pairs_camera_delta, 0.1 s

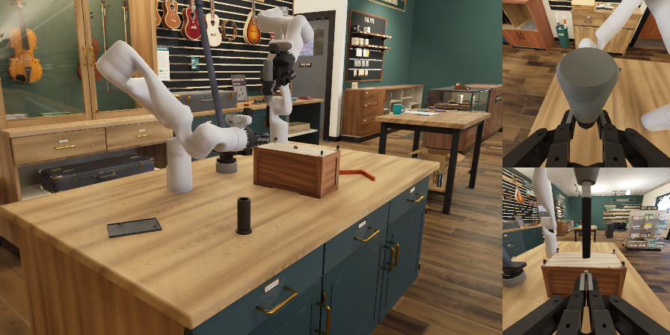R 40 -103 1339, 56 -10 82, 82 14 -55, 2. L 63 -270 1331, -40 79 -46, -85 -14 51, 30. Camera 464, 1 -97 -24

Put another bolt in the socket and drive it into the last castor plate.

R: position x=+2 y=-1 z=+3 rotation rx=+0.0 ry=+0.1 rz=+0.2 grip=-2 | L: position x=+0 y=-1 z=+0 rotation rx=-0.1 ry=+0.0 rz=+0.0 grip=-30
